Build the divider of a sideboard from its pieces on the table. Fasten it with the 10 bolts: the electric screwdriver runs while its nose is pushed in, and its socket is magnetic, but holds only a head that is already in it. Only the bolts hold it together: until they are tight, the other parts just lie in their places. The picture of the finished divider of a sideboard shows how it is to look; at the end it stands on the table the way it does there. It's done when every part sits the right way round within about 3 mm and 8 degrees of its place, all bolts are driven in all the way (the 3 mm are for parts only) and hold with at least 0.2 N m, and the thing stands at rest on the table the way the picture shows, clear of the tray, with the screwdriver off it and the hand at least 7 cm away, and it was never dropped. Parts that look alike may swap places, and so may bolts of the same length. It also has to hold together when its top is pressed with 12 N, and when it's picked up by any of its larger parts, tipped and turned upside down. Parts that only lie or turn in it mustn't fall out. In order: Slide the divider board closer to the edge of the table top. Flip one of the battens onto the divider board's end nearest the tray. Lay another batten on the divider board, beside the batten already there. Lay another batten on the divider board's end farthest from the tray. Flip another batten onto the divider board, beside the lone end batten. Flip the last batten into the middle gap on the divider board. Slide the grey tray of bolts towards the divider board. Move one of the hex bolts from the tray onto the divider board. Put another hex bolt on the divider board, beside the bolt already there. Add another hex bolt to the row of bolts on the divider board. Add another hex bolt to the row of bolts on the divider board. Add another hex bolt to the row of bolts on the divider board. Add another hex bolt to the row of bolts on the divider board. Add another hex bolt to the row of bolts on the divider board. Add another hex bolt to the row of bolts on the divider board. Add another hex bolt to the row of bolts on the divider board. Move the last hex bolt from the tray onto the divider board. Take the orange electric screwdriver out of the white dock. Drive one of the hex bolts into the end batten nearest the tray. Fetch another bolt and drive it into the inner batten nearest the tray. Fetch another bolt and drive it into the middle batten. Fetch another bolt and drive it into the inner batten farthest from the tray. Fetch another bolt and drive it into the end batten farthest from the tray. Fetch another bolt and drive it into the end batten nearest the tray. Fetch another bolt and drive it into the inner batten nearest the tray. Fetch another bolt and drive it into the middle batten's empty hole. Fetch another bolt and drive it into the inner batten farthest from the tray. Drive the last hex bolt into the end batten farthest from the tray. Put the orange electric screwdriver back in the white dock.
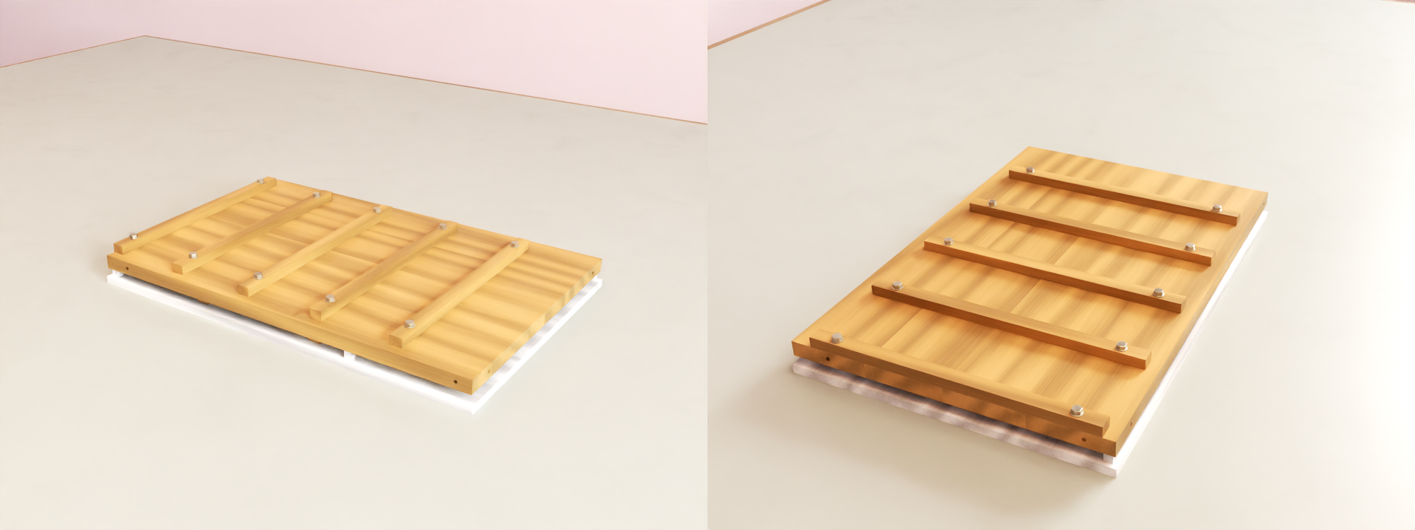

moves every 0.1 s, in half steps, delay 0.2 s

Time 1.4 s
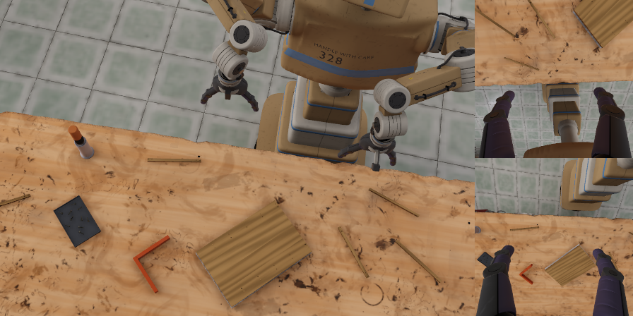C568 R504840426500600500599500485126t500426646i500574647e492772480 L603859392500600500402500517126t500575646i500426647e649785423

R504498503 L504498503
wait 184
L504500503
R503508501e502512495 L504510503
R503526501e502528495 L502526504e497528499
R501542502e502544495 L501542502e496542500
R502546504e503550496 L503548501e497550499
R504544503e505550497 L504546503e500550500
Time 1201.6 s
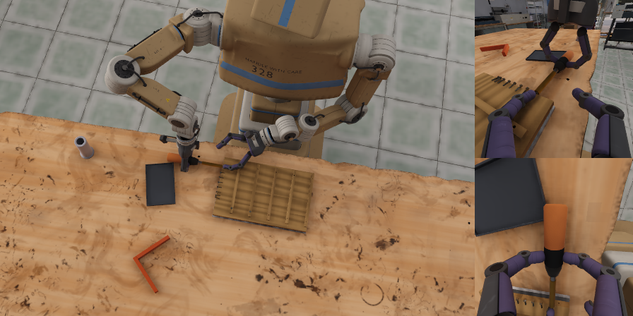C568 R470931418499599485519515597023t500480630i500520630e429838449 L499928421411536472471502596059t500538646i500462646e612923466

L504496503
R504494503 L504494503
L501494502i500502501
L500492500i500501501
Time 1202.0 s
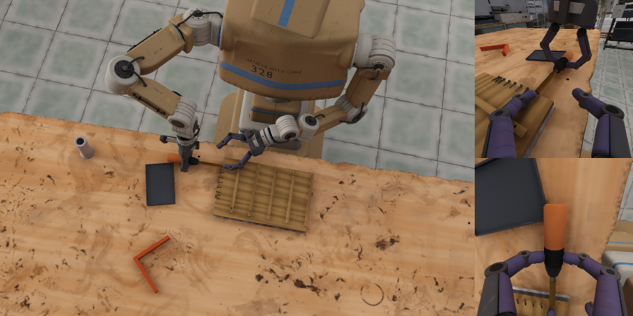C568 R470931418499599485519515597023t500480630i500520630e429838449 L499927421411536472471501596058t500538646i500463646e612923466

R501496502 L500490500i500500501
R499496503 L502490499i500498500
R493496504 L501490497
R488496504 L498490496
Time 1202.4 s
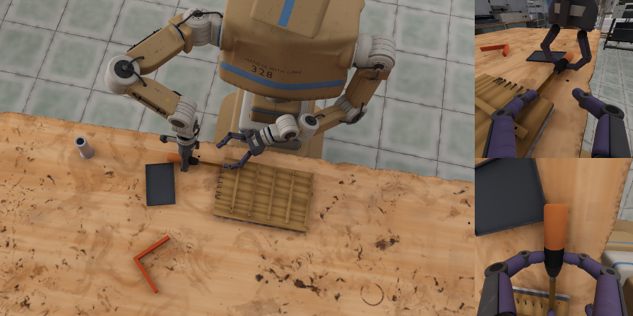C568 R470931418499599485519515597023t500480630i500520630e429838449 L499926421411536473471501596057t500538646i500464647e611923465

R488498504 L498494496
R489498505 L501498497
R491496505e498494505 L502498499
R495496503
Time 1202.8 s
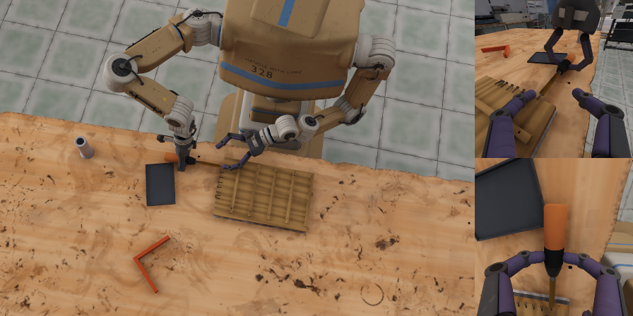C568 R468931418499599485519515597023t500480630i500520630e427839451 L499925420411536472471501596059t500538646i500463647e611922464

hold
R501496502
hold
hold
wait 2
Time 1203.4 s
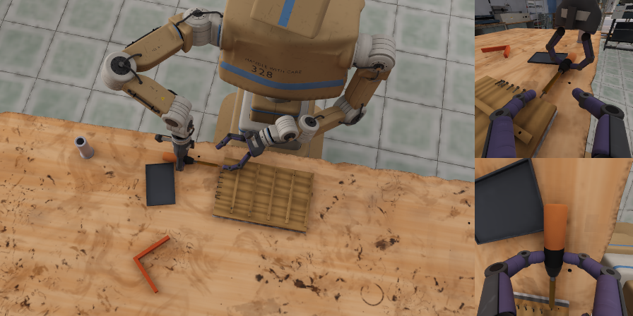C568 R466931419499599485519515597023t500480630i500520630e426838452 L499925420411536472471501596059t500538646i500463647e611922464

hold
hold
hold
hold
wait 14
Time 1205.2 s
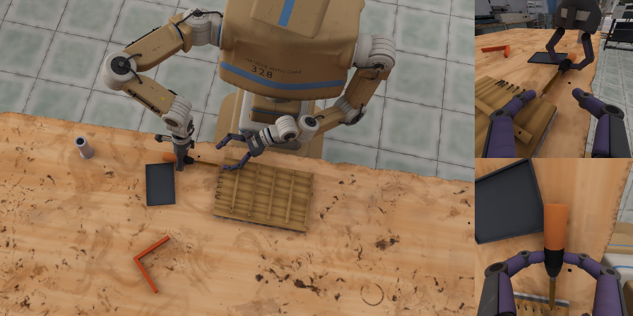C568 R466931419499599485519515597023t500480630i500520630e426838452 L499925420411536472471501596059t500538646i500463647e611922464

hold
hold
hold
hold
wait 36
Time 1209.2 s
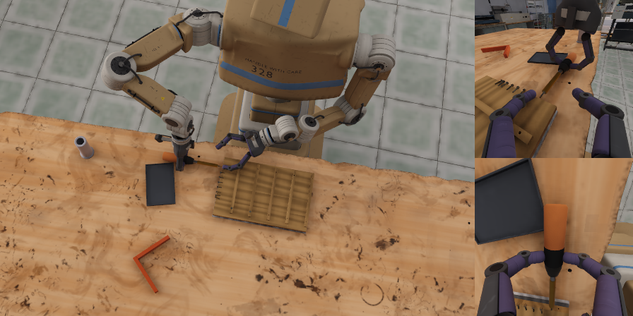C568 R466931419499599485519515597023t500480630i500520630e426838452 L499925420411536472471501596059t500538646i500463647e611922464

hold
hold
hold
hold
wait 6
